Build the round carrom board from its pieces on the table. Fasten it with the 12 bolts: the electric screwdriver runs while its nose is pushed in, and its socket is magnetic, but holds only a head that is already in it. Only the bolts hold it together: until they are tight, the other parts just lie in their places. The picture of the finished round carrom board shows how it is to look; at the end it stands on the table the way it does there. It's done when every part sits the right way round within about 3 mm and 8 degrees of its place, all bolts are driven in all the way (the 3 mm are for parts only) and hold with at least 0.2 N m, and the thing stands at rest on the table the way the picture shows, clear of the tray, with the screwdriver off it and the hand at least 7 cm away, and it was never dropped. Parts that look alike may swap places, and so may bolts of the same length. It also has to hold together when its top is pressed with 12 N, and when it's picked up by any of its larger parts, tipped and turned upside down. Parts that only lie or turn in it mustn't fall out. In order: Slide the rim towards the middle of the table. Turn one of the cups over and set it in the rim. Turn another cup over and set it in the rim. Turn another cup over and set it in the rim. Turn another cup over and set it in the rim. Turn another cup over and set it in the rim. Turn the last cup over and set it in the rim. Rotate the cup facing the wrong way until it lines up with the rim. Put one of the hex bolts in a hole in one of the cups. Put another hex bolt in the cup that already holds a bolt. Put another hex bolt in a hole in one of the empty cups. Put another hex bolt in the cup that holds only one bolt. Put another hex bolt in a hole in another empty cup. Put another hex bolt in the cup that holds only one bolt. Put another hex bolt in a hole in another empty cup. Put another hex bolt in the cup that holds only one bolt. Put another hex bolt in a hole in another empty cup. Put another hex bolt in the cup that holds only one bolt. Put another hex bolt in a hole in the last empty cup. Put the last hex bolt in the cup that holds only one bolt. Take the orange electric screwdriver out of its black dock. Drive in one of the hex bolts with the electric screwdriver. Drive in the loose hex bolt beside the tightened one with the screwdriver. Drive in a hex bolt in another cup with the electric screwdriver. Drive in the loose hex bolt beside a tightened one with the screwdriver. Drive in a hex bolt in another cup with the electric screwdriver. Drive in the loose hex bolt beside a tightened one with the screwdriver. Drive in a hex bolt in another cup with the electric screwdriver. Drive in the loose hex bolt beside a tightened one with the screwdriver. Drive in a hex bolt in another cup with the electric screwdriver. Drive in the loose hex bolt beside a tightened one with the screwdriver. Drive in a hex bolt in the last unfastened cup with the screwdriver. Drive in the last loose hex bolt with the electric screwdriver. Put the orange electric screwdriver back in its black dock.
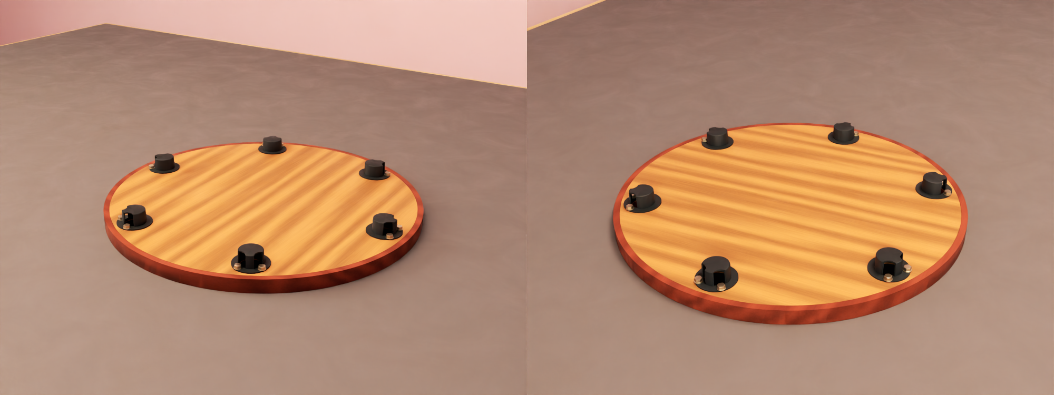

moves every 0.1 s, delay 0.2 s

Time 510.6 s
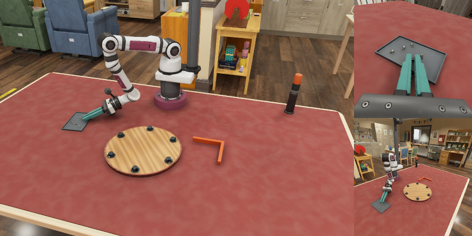C533 R394681523410532469468499595006

R502485500499498500500
R504475500498496499500
R506471498497491498500
R509473496495487497500
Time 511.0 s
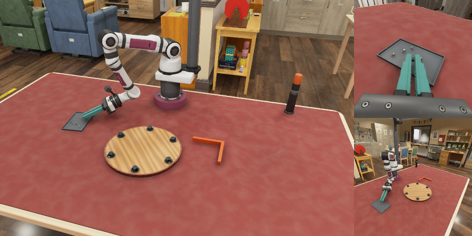C533 R395675523412533467465501594006

R511482495494484496500
R513491495494482496500
R514497495494480496500
R515499495495480495500
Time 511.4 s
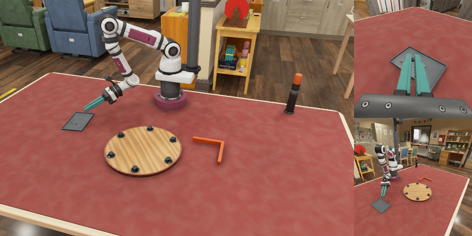C533 R399667521422534448448510585006

R515500496495480495500
R514500496496480495500
R514501496496480495500
R515501496497480495500
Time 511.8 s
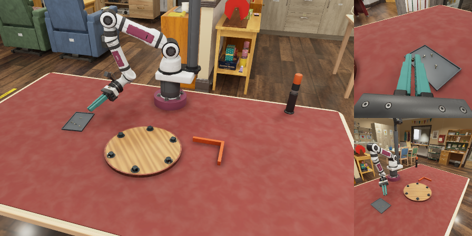C533 R405667519441534426428519566006

R516501496498480496500
R515500496498480496500
R515500495498480496500
R514500496499480496500
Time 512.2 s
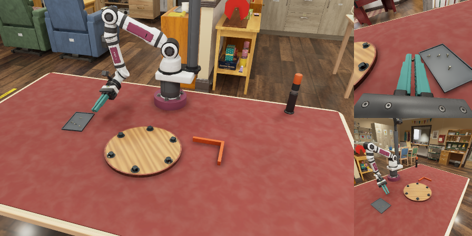C533 R411667517466534412414526543006

R514500496500481497500
R514500496500481497500
R515501495500480497500
R515501495500480497500
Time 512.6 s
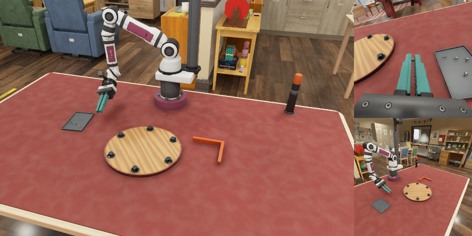C533 R417667516493534406407531518006

R515500494500480498500
R515500494500481499500
R515500494501481499500
R515500494501481499500
